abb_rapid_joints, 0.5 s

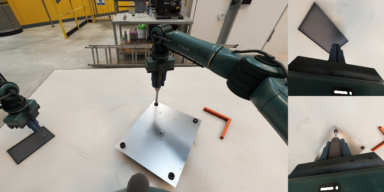R joints 89 9 -82 49 -96 96 30, 601 -83 183, 0 0 -100, 18 -98 0, 30. L joints 65 66 -76 81 -98 80 103, 476 449 49, 1 0 -100, 100 -2 1, 2. Torso joints 351. Base. Camera 113 -3 528, 76 -3 -65, -3 -100 0
T_ROB_R: MoveAbsJ [89.0,9.0,-81.7,49.2,-96.3,95.6,29.5], vmax, fine, tool0;
T_ROB_R: g_MoveTo 30.4;
T_ROB_L: MoveAbsJ [65.4,65.7,-75.6,80.6,-98.4,80.2,103.5], vmax, fine, tool0;
T_ROB_L: g_MoveTo 1.7;
Set_torso [351.4];
Set_base [0.0,0.0,0.0];

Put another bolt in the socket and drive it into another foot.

T_ROB_R: MoveAbsJ [89.1,8.9,-81.6,49.0,-96.2,95.8,29.5], vmax, fine, tool0;
T_ROB_R: g_MoveTo 1.3;
T_ROB_L: MoveAbsJ [65.3,67.4,-75.6,85.0,-98.4,80.6,96.3], vmax, fine, tool0;
T_ROB_L: g_MoveTo 0.4;
